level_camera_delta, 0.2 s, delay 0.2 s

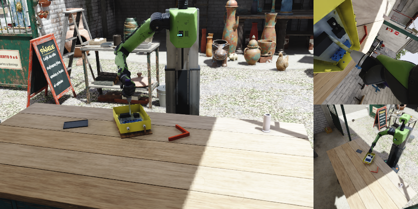R -216 628 1785, -42 16 -89, 90 16 -40, 0, tips 37 65 102, 20 35 72, 6 34 71, -9 30 67. Base. Camera 1590, -1 37 93, 100 3 0

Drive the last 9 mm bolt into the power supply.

R500502501500501500500t498507496i502507482m500508485r500510484
